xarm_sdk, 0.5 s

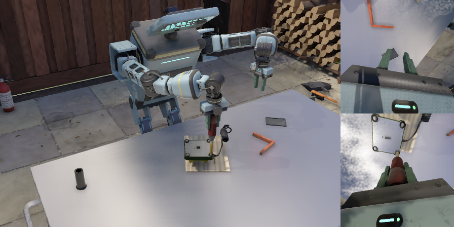R 644 -78 265, -1 1 -100, 8 100 1, 36. L 467 331 272, 0 0 -100, -99 -15 0, 34. Base. Camera 1788 -901 1170, -75 40 -52, 47 88 0
right.set_servo_cartesian([643.6, -78.1, 265.2, 179.6, -0.5, 175.2])
right.set_gripper_position(277)
left.set_servo_cartesian([466.7, 330.8, 272.4, -180.0, -0.2, -81.3])
left.set_gripper_position(262)
base.move(0.0, 0.0, 0.0)

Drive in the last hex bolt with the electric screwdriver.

right.set_servo_cartesian([643.7, -77.4, 260.1, 179.6, -0.6, 175.3])
right.set_gripper_position(7)
left.set_servo_cartesian([467.2, 331.0, 272.1, -180.0, -0.2, -81.3])
base.move(0.0, -0.2, 0.0)
